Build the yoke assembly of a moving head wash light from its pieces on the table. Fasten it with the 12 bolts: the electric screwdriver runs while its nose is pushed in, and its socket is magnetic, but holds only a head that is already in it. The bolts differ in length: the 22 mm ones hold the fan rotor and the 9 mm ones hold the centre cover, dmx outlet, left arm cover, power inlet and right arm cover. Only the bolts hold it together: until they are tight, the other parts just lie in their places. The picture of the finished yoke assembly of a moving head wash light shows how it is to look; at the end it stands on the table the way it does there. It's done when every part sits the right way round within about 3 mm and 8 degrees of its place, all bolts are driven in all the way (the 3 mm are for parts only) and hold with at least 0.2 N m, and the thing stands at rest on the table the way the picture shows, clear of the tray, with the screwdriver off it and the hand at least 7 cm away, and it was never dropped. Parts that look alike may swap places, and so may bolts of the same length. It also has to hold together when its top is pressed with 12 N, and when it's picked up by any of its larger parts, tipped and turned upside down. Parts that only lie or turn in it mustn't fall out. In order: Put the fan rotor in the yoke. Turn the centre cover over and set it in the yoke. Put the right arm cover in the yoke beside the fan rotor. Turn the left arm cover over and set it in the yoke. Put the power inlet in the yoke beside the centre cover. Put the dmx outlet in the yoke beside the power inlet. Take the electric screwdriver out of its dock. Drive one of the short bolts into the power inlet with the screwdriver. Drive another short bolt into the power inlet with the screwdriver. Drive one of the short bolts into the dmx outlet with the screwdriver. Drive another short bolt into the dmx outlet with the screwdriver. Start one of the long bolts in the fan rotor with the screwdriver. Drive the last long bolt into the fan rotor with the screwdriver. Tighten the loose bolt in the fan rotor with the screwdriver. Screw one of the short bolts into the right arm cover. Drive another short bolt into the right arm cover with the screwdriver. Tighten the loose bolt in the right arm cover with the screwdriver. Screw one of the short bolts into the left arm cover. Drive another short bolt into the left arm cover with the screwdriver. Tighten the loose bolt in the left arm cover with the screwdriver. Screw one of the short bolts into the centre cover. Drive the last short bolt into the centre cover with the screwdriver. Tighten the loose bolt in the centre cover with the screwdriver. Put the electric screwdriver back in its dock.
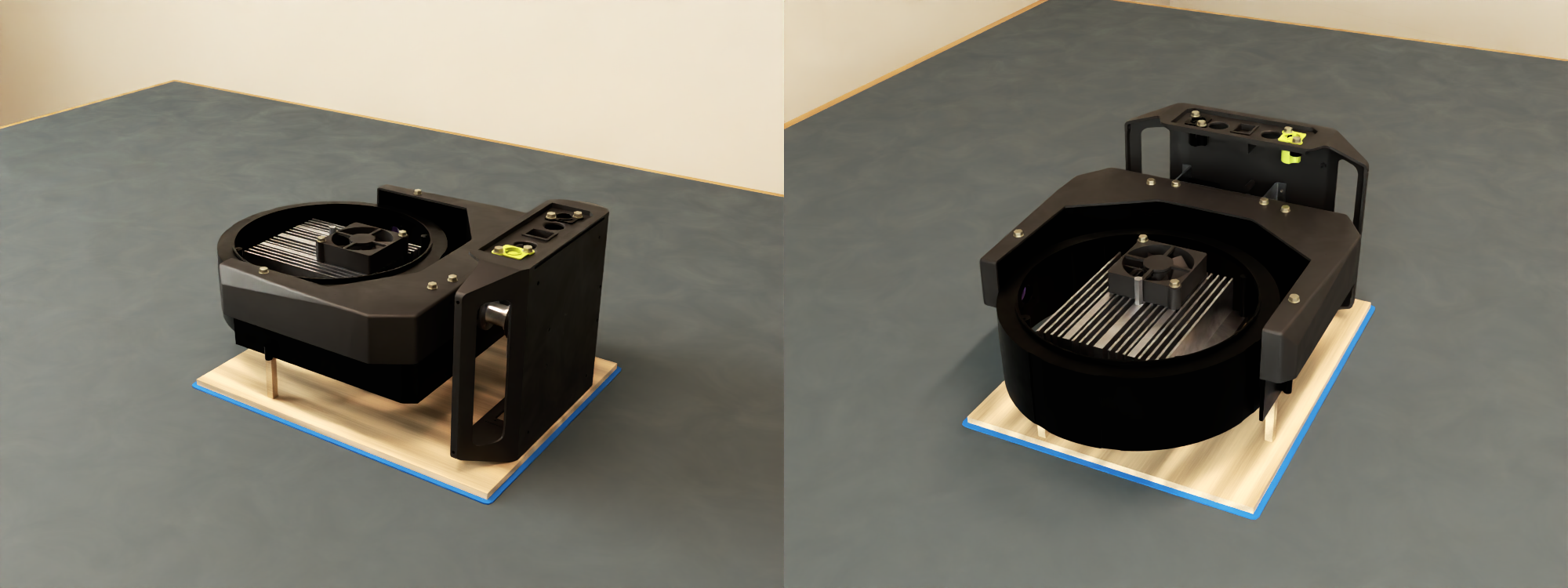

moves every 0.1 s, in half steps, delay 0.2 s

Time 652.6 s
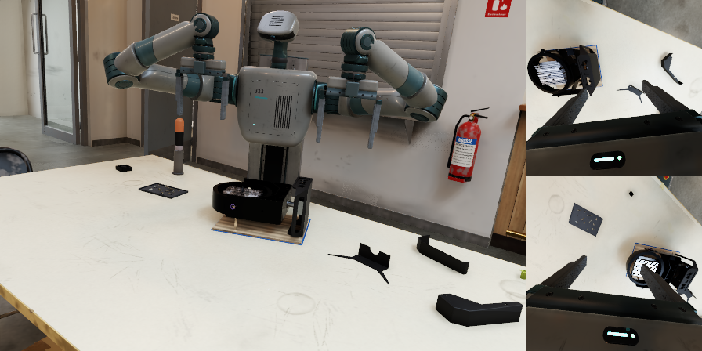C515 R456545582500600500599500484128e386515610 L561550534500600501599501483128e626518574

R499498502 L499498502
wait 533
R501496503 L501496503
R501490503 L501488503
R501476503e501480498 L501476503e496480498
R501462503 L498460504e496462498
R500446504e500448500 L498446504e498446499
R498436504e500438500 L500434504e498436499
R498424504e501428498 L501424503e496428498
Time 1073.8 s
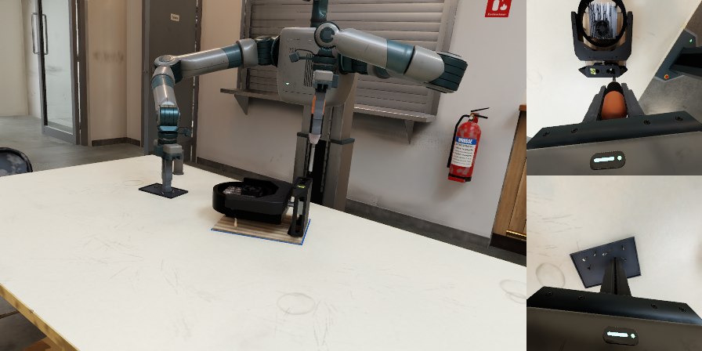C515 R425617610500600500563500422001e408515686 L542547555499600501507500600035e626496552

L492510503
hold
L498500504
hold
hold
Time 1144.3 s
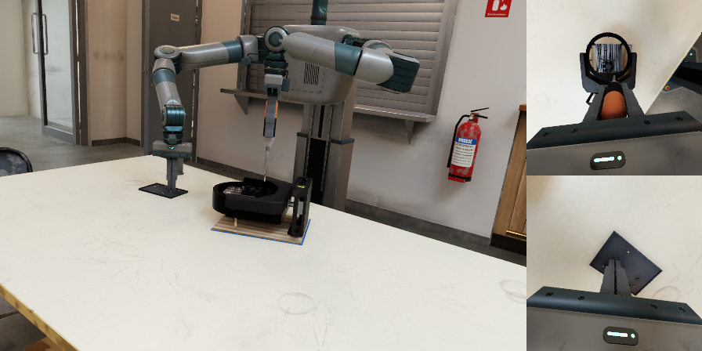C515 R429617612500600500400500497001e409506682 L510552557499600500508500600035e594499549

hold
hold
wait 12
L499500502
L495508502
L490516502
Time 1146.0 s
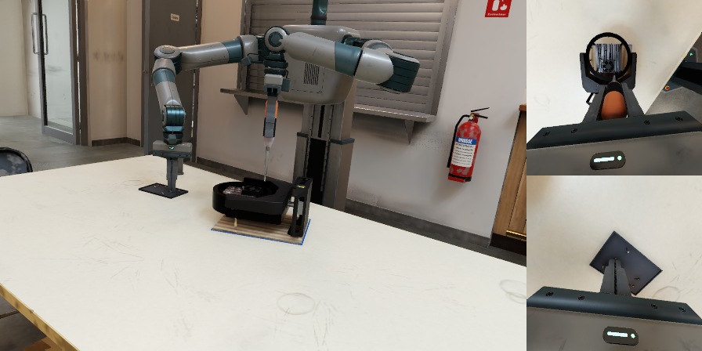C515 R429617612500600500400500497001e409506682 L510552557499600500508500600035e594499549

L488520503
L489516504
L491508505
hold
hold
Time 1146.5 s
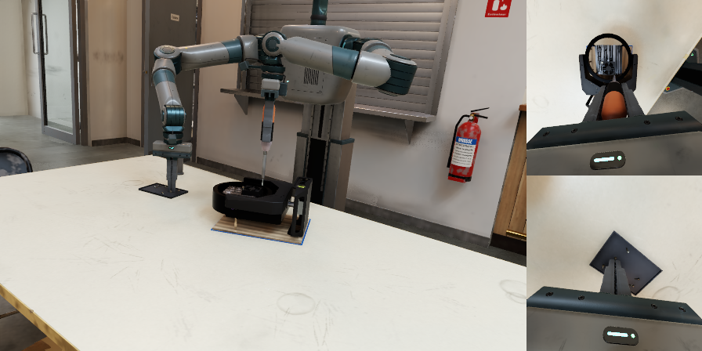C515 R429617612500600500400500497001e409506682 L508556557499600500508500600035e592501550

hold
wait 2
L502498501
L504502502
L504504502
L503504503
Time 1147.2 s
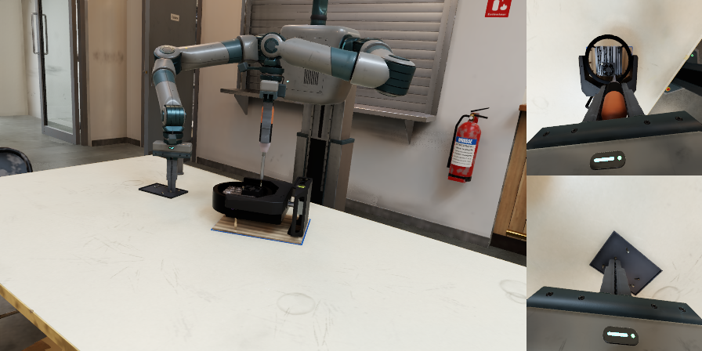C515 R429617612500600500400500497001e409506682 L507556557499600500508500600035e592501550

L501504503
L498506504
L498508504
L498508504
L498508504
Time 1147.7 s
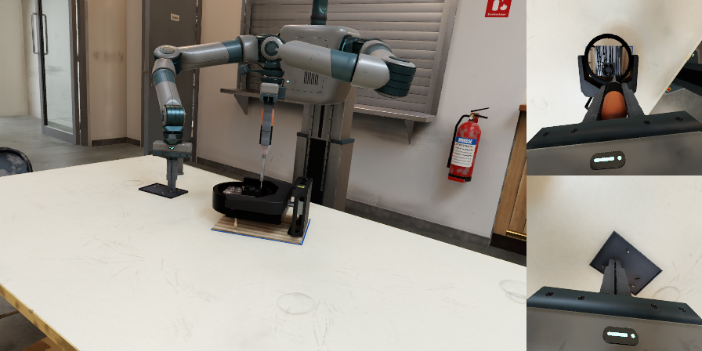C515 R429617612500600500400500497001e408506682 L507558558499600500508500600035e592502550

L500508504
L500506504
L501504503
L501502503
L500502500
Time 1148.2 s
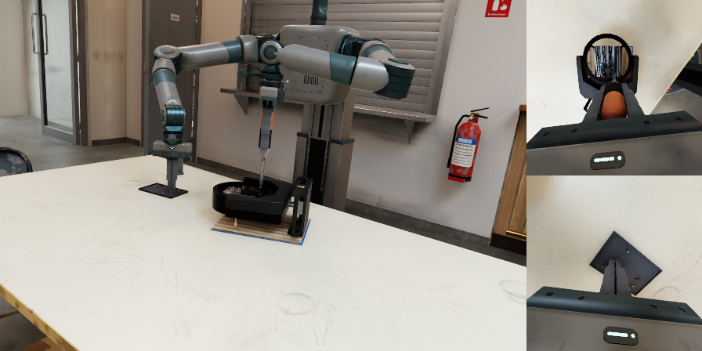C515 R429617612500600500400500497001e408506682 L507561558499600500508500600035e592503550

R501498503 L501496503
hold
hold
hold
hold
hold
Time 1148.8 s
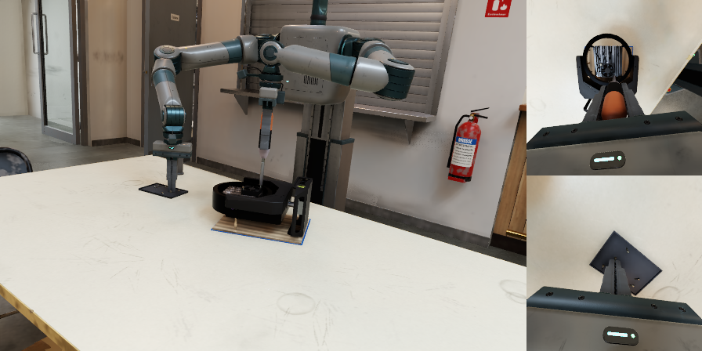C515 R429617612500600500400500497001e408506682 L507561558499600500508500600035e592503550

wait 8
L501494503
hold
hold
L502494501
hold
L502494501
hold
hold
hold
hold
hold
L500496500
L500498500
L500500500
L501502503
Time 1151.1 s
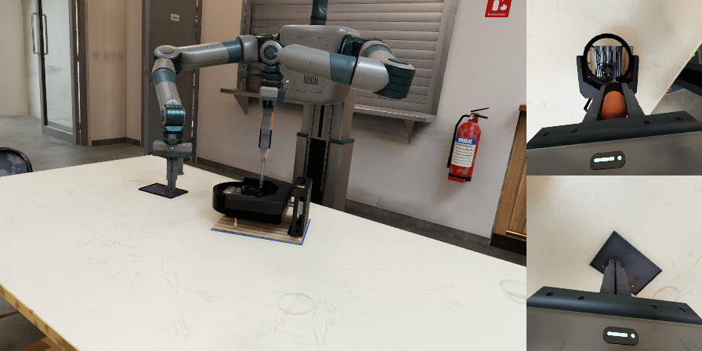C515 R429617612500600500400500497001e408506682 L507560558499600500508500600035e592503550

hold
L501496503
hold
hold
hold
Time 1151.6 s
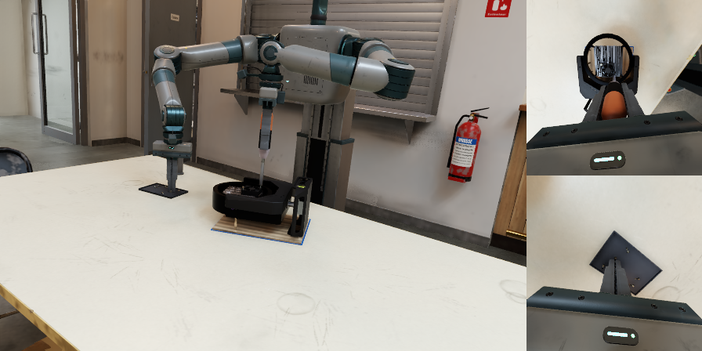C515 R429617612500600500400500497001e408506682 L507561557499600500508500600035e592503550

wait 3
L501498503
L503504503
L503508503
L505510504
hold
L503506503
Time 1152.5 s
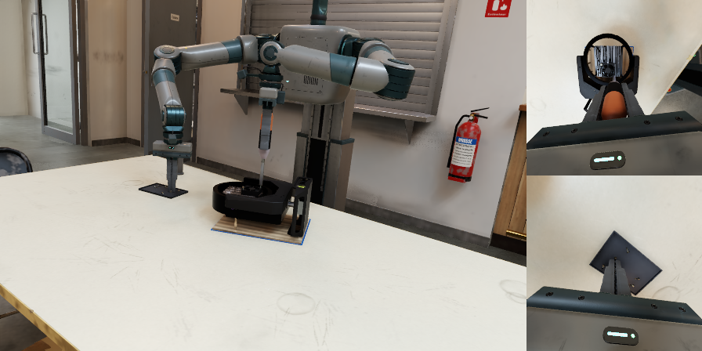C515 R429617612500600500400500497001e408506682 L507561558499600500508500600035e592504550

L503506503
L502508501
hold
L503508499
hold
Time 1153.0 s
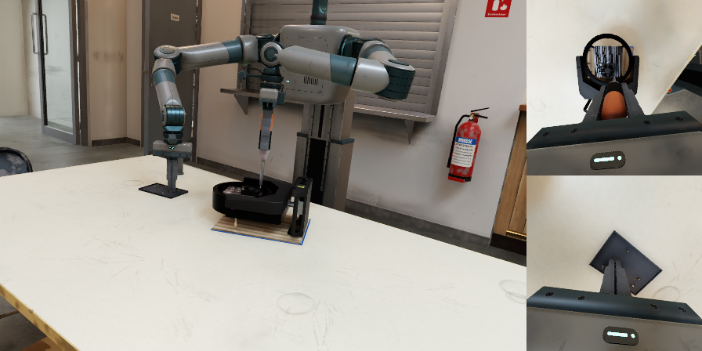C515 R429617612500600500400500497001e408506682 L507562558499600500508500600035e592504550

L504508502
hold
hold
L502510501
hold
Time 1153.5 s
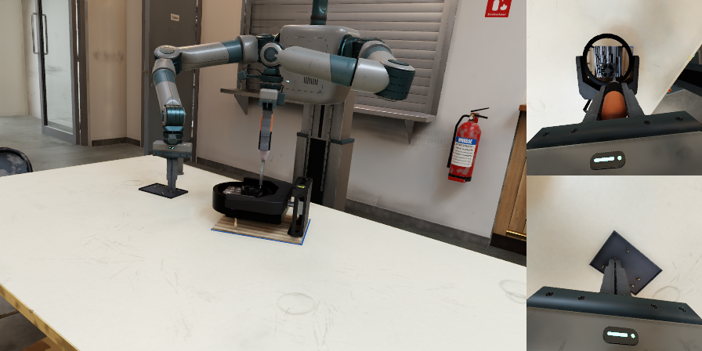C515 R429617612500600500400500497001e408506682 L507562558499600501508500600035e592504550

hold
hold
L504508502
hold
L504510502
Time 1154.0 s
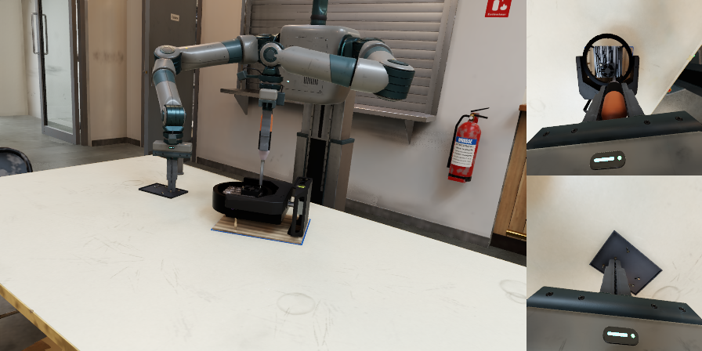C515 R429617612500600500400500497001e409506682 L507562558499600501508500600035e592504550

hold
hold
L504508502
hold
hold
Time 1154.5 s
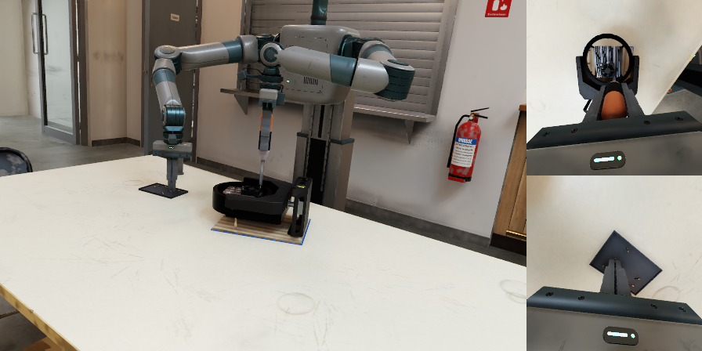C515 R429617612500600500400500497001e409506682 L507562558499600500508500600035e592504550

L502510501
hold
hold
L504508502
hold
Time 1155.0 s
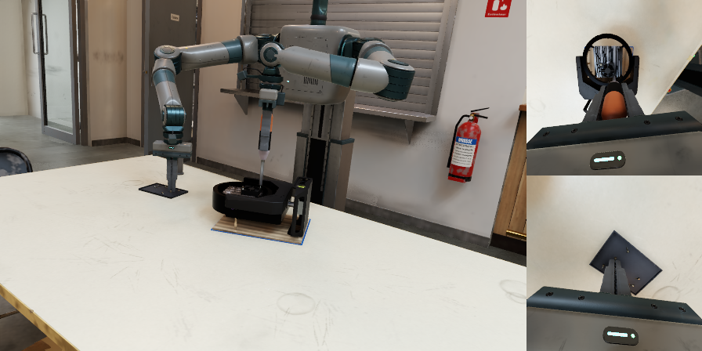C515 R429617612500600500400500497001e408506682 L507562558499600500508500600035e592504550

hold
hold
hold
L504510502
hold
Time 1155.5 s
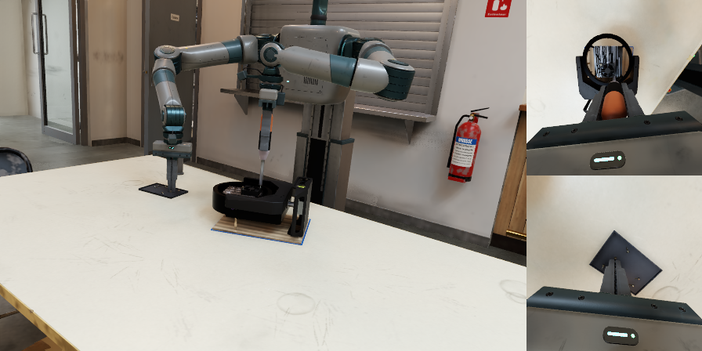C515 R429617612500600500400500497001e408506682 L507562558499600500508500600035e592504550

hold
hold
hold
hold
hold
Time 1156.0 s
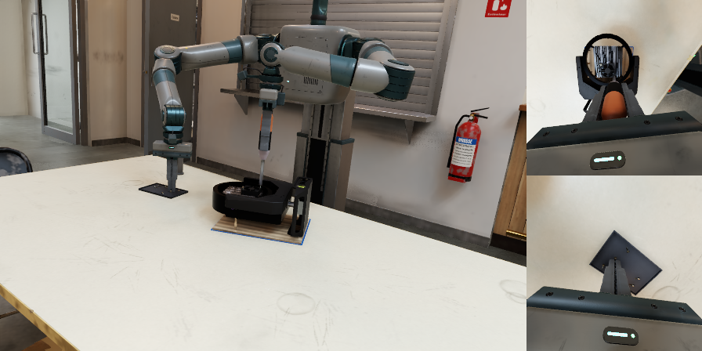C515 R429617612500600500400500497001e408506682 L507562558499600500508500600035e592504550

hold
hold
hold
hold
hold
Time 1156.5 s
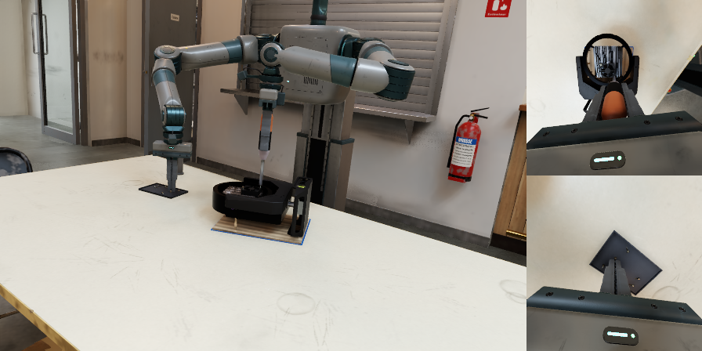C515 R429617612500600500400500497001e408506682 L507562558499600500508500600035e592504550

hold
hold
hold
L504508500
L506510501
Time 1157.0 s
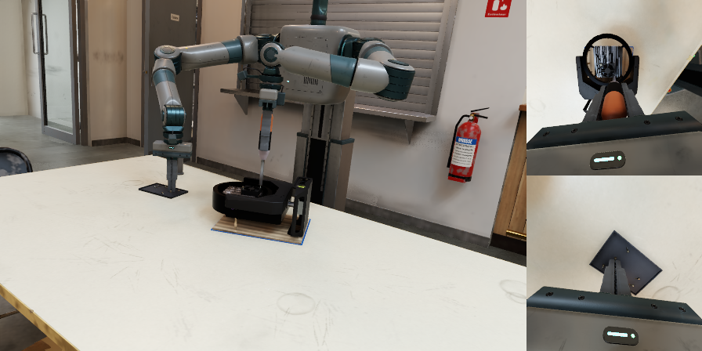C515 R429617612500600500400500497001e408506682 L507562558499600500508500600035e592504550

hold
L504510500
hold
hold
L504510500
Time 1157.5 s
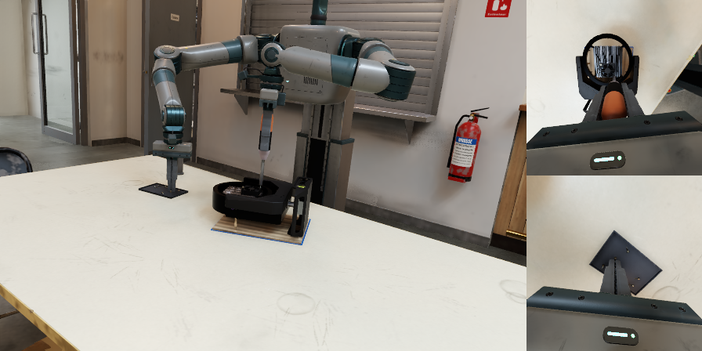C515 R429617612500600500400500497001e408506682 L507562558498600501508499600035e592504550

hold
hold
L504510502
hold
L502510501
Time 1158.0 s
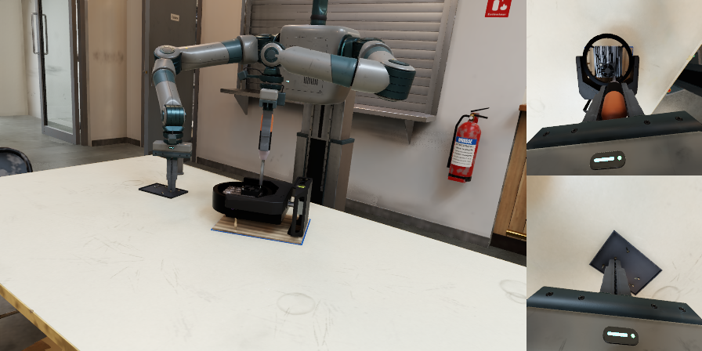C515 R429617612500600500400500497001e408506682 L507562558498600501508499600035e592504550

hold
hold
L504510500
hold
hold
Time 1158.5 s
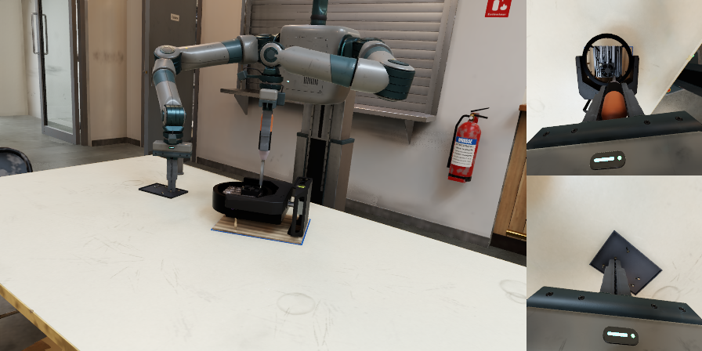C515 R429617612500600500400500497001e408506682 L507562558499600501508499600035e592504550

hold
hold
hold
hold
hold
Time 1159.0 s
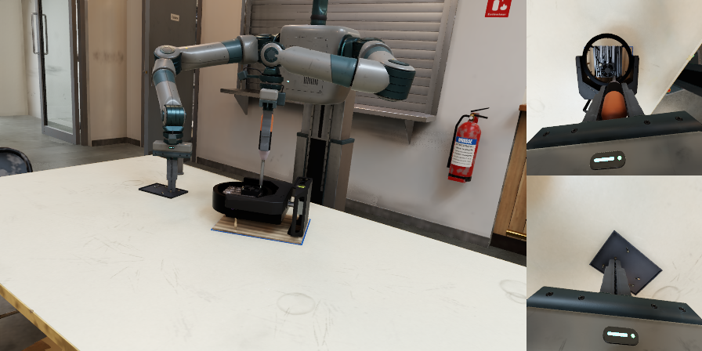C515 R429617612500600500400500497001e408506682 L507562558499600501508499600035e592504550

hold
Le493546510
L503508499
L501510498
L502510495
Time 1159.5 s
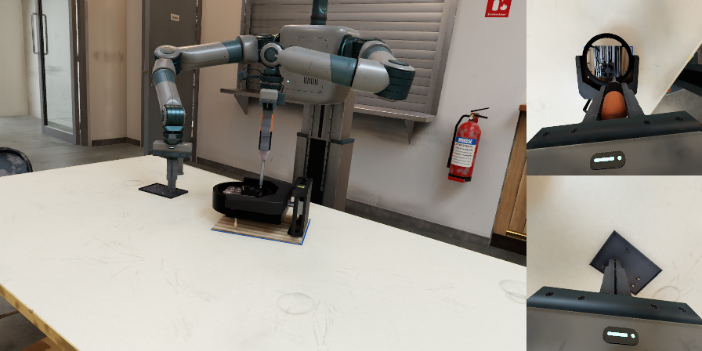C515 R429617612500600500400500497001e408506682 L507562558499600501508499600035e592508551

L504508495
L507506499
L504506500
L503510503
L501508503
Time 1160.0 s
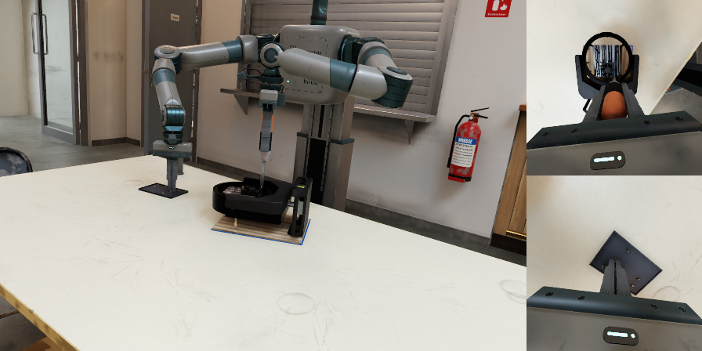C515 R429617612500600500400500497001e408506682 L507562557500600501507499600035e591509551

hold
L500510500
hold
L504512500
L505510502
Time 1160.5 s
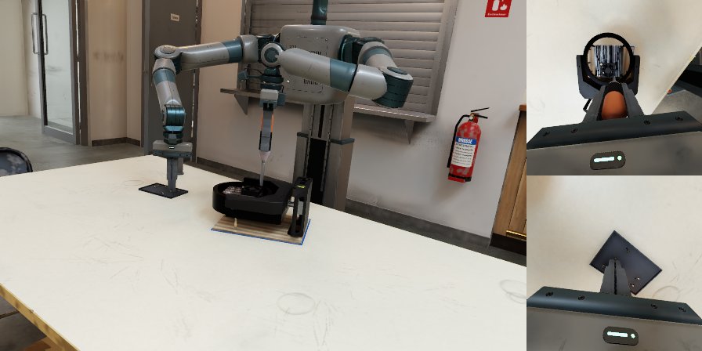C515 R429617612500600500400500497001e409506682 L507562557499600501508499600035e591509551

hold
L503508503
L500508500
hold
L503510499
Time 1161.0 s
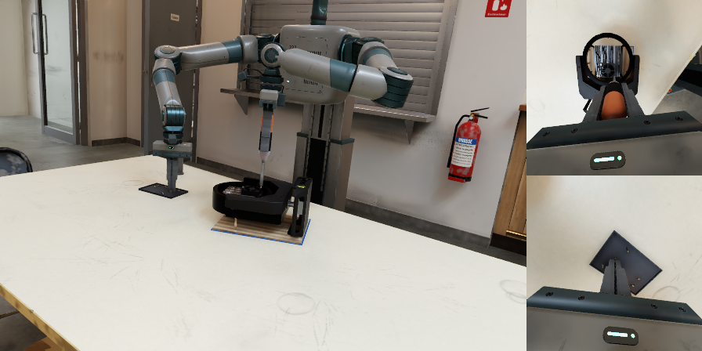C515 R429617612500600500400500497001e408506682 L507562557499600500508500600035e591509551

hold
hold
hold
hold
hold
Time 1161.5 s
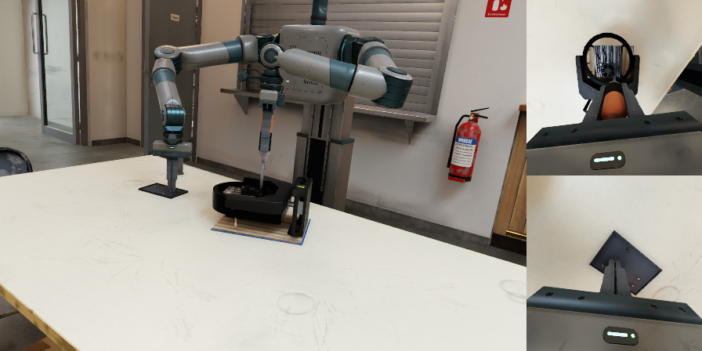C515 R429617612500600500400500497001e408506682 L507562557499600501508499600035e591509551

hold
hold
hold
hold
L504508502
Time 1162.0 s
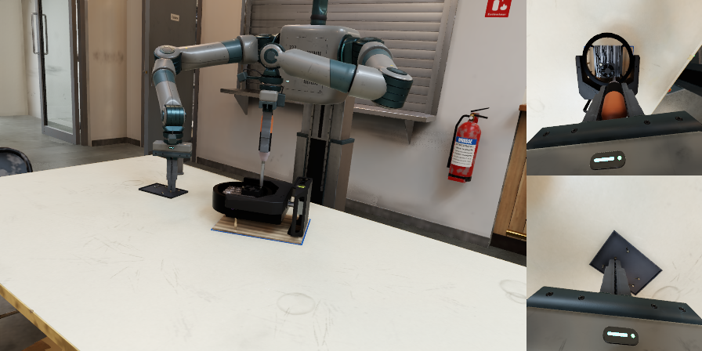C515 R429617612500600500400500497001e408506682 L507563557499600501508499600035e591509551

L504510502
hold
hold
hold
hold
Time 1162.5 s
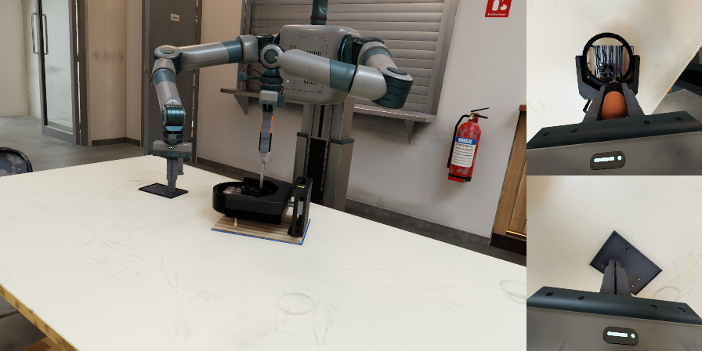C515 R429617612500600500400500497001e408506682 L507563557499600501508499600035e592510551

hold
hold
L502508501
hold
L502510501
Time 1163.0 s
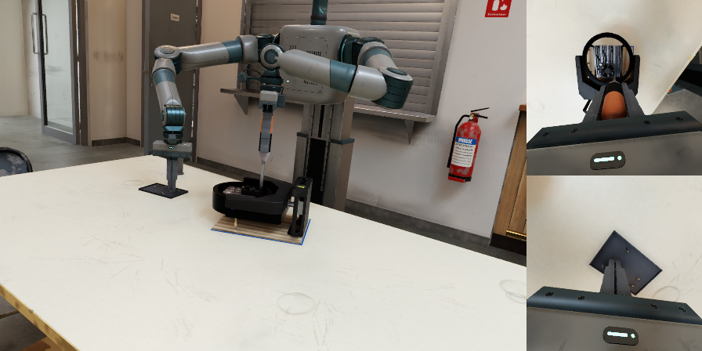C515 R429617612500600500400500497001e408506682 L507563557499600501508499600035e592510551

hold
hold
hold
hold
hold
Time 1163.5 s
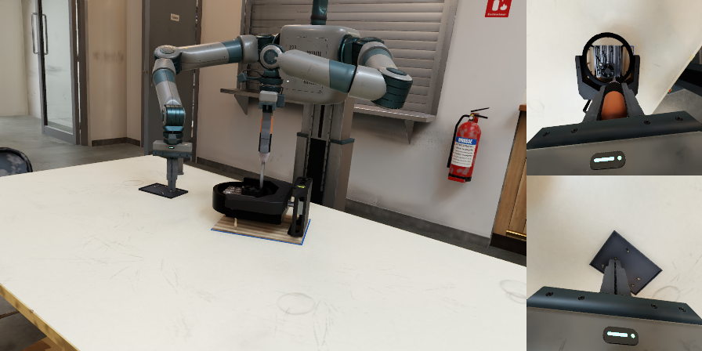C515 R429617612500600500400500497001e408506682 L507563557499600501508499600035e591510551

hold
hold
hold
hold
hold
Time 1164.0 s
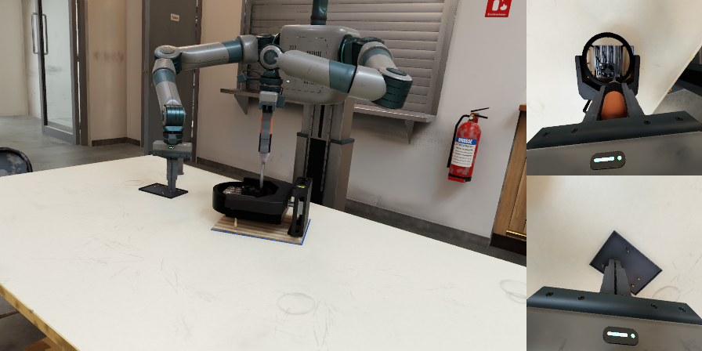C515 R429617612500600500400500497001e408506682 L507563557499600501508499600035e591510551

hold
hold
hold
hold
L503508499
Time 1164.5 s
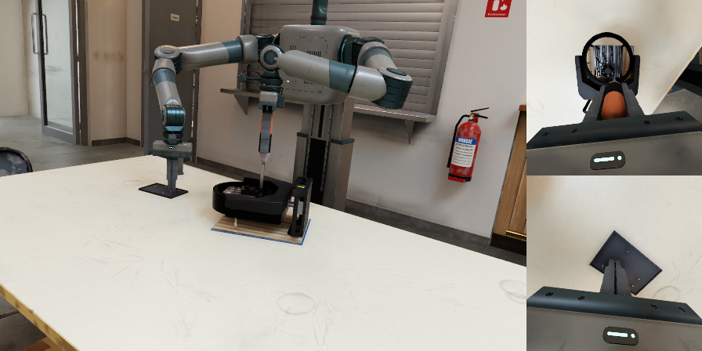C515 R429617612500600500400500497001e408506682 L507564557499600501507499600035e591510551

hold
L503510499
hold
hold
hold
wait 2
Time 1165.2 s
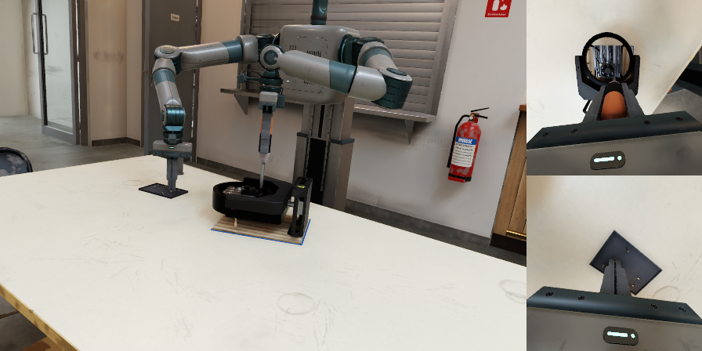C515 R429617612500600500400500497001e409506682 L507564557499600501508499600035e591510551

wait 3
Le500516504
R502496501 L504506502
R502490501 L504500502
R502480501 L503490503
R502470501 L502480501e498484495
R502464501 L502470501e497468492
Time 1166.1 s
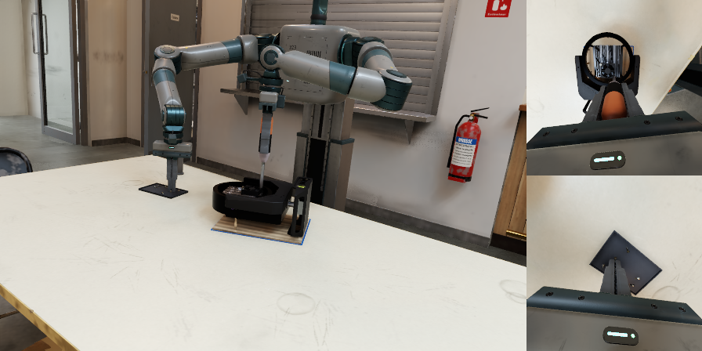C515 R429617612500600500400500497001e408505682 L507563557499600501508499600035e591511552

R502466501 L500452500e496452489
R503472503 L497438497
R503484503 L488440492e484444493
L478454486e475446493
L462472476
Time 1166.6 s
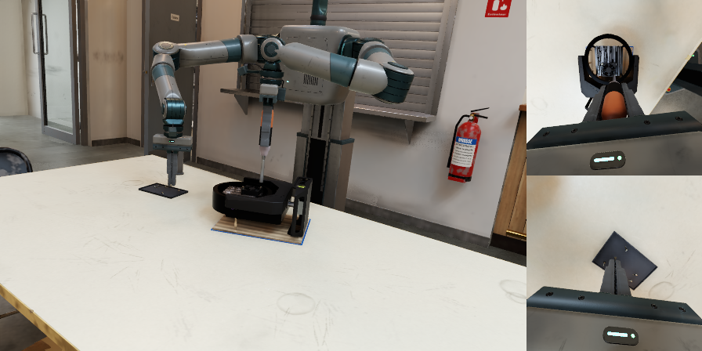C515 R429611612500600500400500497001e407502684 L507556557499600500508500600035e591503550

L455488469
L453500468
L460510473
L473514483
L485514489
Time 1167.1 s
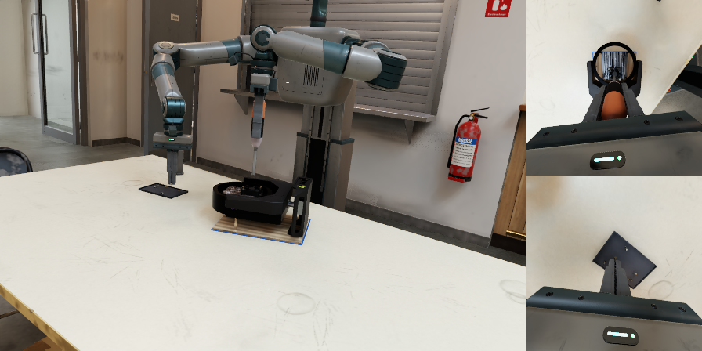C515 R429610612500600500400500497001e407502684 L499552551499600501508499600035e583497550

hold
L500502500
hold
R501498503
hold
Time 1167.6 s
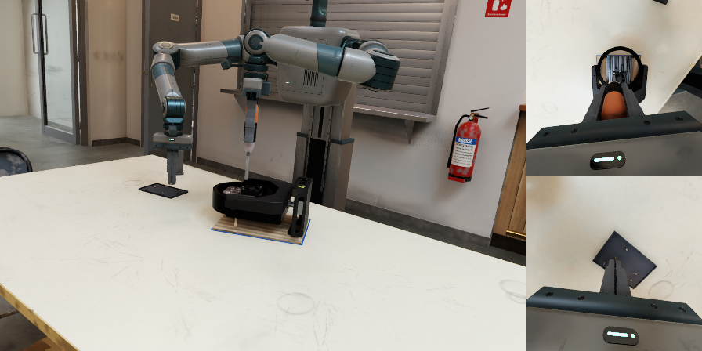C515 R429610612500600500400500497001e407502684 L496555549499600500508500600035e581498550

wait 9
L499502502
L497512503
L491520505
L489524504
L489518504
hold
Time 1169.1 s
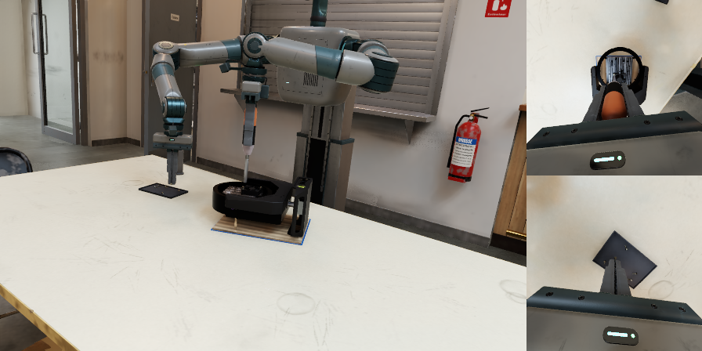C515 R429610612500600500400500497001e407502684 L494558549499600500508500600035e580500551

hold
hold
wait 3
L502500501
L503502499
L503506499
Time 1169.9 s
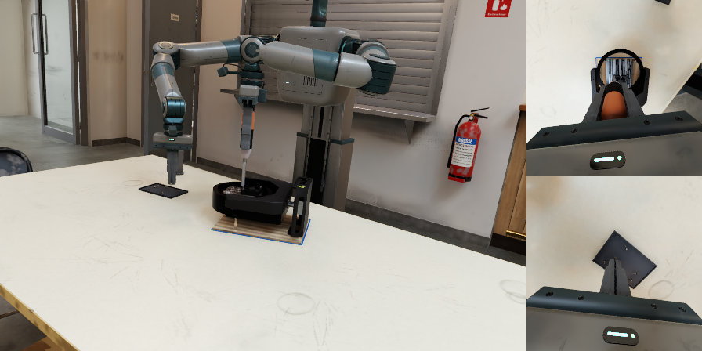C515 R429610612500600500400500497001e407502684 L494560549499600500508500600035e579501551

L504506500
hold
hold
hold
hold
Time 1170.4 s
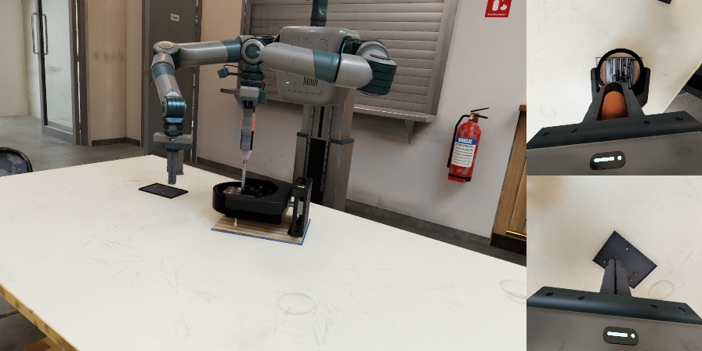C515 R429610612500600500400500497001e407502684 L494561549499600500508500600035e580502551

hold
hold
L504504502
L504506502
L504508502
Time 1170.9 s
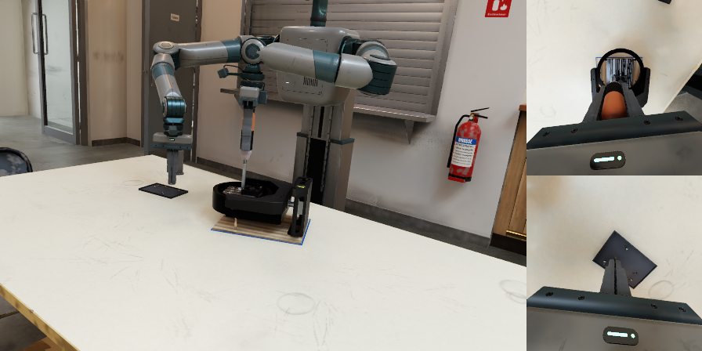C515 R429610612500600500400500497001e407502684 L494561549499600500508500600035e579502551

L504508502
hold
L503508499
hold
L502508501
